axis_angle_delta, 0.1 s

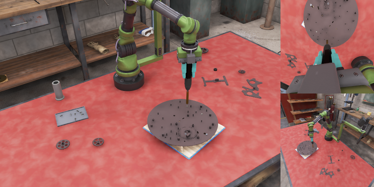R 393 99 224, 0 1 -100, -45 -89 -1, 28. Camera 1238 -579 917, -72 37 -59, 50 87 -6

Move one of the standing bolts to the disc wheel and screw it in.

position: 0.0 0.1 -1.2; rotation: 0.22 0.97 0.04 0.2; gripper: 0.0
